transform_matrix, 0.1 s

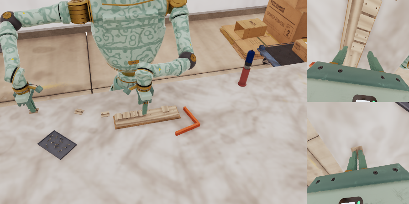R 355 -530 807, 0 6 -100, 99 -13 -1, 6. L 470 -14 818, 0 -7 -100, -100 -8 1, 61. Base. Camera 1365 -165 1711, -71 16 -69, 22 98 0
right matrix: 0.135 0.991 -0.002 0.355 0.989 -0.135 0.063 -0.530 0.062 -0.011 -0.998 0.807; gripper: 0.006
left matrix: 0.076 -0.997 -0.004 0.470 -0.995 -0.076 -0.072 -0.014 0.072 0.010 -0.997 0.818; gripper: 0.061
base: 0.000 0.000 0.000

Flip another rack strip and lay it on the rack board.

right matrix: 0.118 0.993 0.000 0.362 0.972 -0.115 0.204 -0.482 0.202 -0.024 -0.979 0.817; gripper: 0.000
left matrix: 0.225 -0.974 -0.007 0.468 -0.951 -0.218 -0.218 -0.007 0.211 0.056 -0.976 0.826; gripper: 0.058
